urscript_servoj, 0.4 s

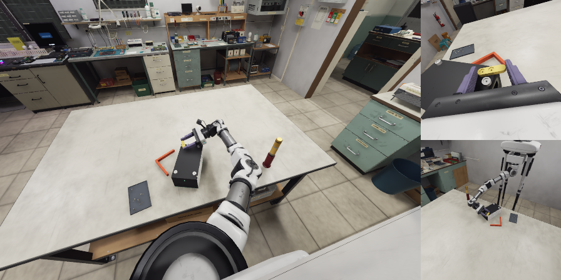R joints 51 63 -81 52 -45 88 -99, 816 -42 110, -4 95 -31, 100 4 1, 61. Torso joints 689. Base. Head -17 47. Camera 246 -23 721, 66 -20 -73, -29 -96 0
servoj([0.8903, 1.1042, -1.4074, 0.9130, -0.7793, 1.5367, -1.7335])
rq_move(114)
set_torso([0.689])
set_base([0.000, 0.000, 0.0000])
set_head([-0.2980, 0.8126])

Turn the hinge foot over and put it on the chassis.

servoj([0.8894, 1.1028, -1.4076, 0.9103, -0.7804, 1.5371, -1.7363])
rq_move(79)
set_head([-0.2961, 0.8127])
